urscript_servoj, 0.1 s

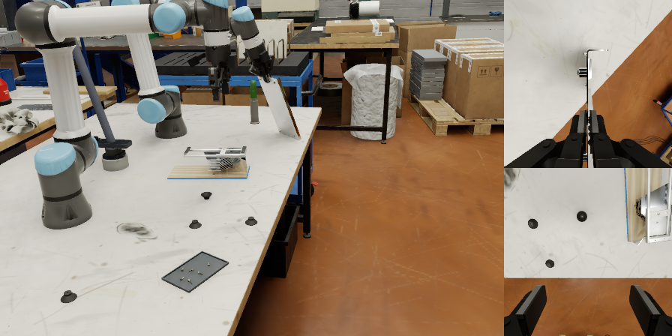R joints 11 1 89 89 90 11, 525 -197 352, 0 0 -100, 0 100 0, 85. L joints -1 -7 112 121 106 -46, 545 358 286, 26 27 -93, 63 68 37, 4. Camera 982 -1584 703, -24 89 -38, 97 24 -4
servoj([0.1835, 0.0142, 1.5452, 1.5596, 1.5707, 0.1835]) # right
rq_move(1) # right
servoj([-0.0141, -0.1246, 1.9588, 2.1037, 1.8442, -0.7955]) # left
rq_move(243) # left

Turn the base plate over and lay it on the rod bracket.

servoj([0.0680, -0.1519, 2.0398, 2.1987, 1.9351, -0.7355]) # left
rq_move(208) # left
